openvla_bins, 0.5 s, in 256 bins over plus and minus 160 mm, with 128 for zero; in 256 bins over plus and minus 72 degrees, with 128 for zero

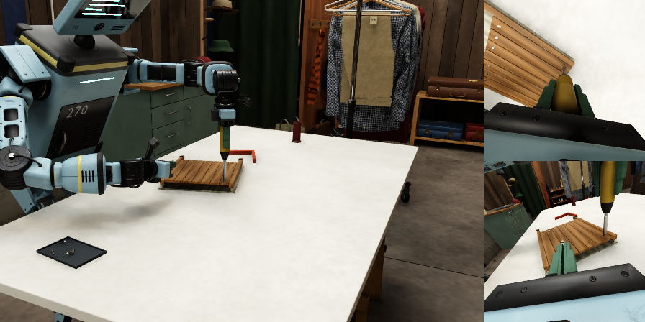R -229 11 1535, 42 -10 90, 90 13 -40, 2. L -57 -61 1575, -2 96 29, 24 29 -93, 34. Base. Camera 1328, 2 -96 -29

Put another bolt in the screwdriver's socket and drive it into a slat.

128 128 128 128 128 128 0 128 119 125 128 122 126 57 128 128 128
